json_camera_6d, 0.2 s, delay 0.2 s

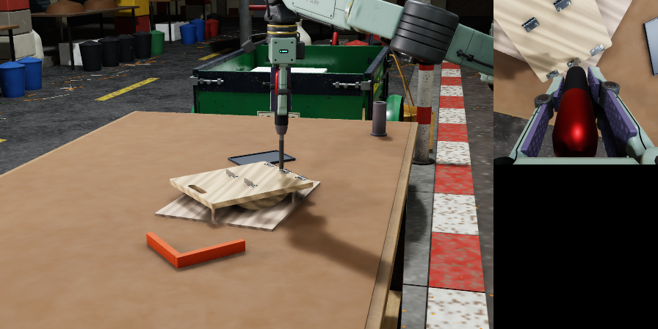R 76 -130 1479, 0 96 28, -4 -28 96, 29. Base. Camera 483, -2 -96 -28
{"arm": {"position": [0.076, -0.130, 1.479], "rotation": [-0.999, 0.015, -0.033, -0.036, -0.280, 0.959], "gripper": 0.029}, "base": [0.000, 0.000, 0.000]}

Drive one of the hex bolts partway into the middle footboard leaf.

{"arm": {"position": [0.076, -0.133, 1.478], "rotation": [-0.999, 0.014, -0.033, -0.036, -0.280, 0.959], "gripper": 0.015}, "base": [0.000, 0.000, 0.000]}
